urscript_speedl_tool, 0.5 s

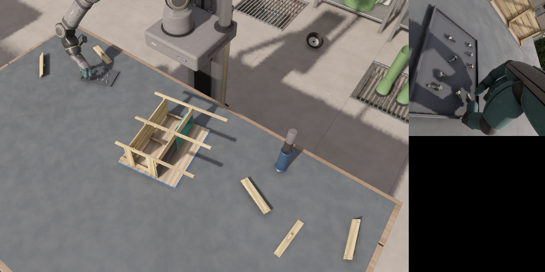R -514 1130 1148, -11 99 -11, 66 -1 -75, 5, tips 14 27 91, 15 52 92, 6 37 62. Base. Camera 1138, 1 81 59, 100 -1 0

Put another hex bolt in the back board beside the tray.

speedl(in_tool([0.002, 0.000, 0.010, 0.00, 0.00, 0.00]), a=5)
rq_move(239)
set_thumb([0.000, 0.000, 0.000])
set_index([0.000, 0.000, 0.000])
set_middle([0.000, 0.000, 0.000])
set_base([0.000, 0.000, 0.000])
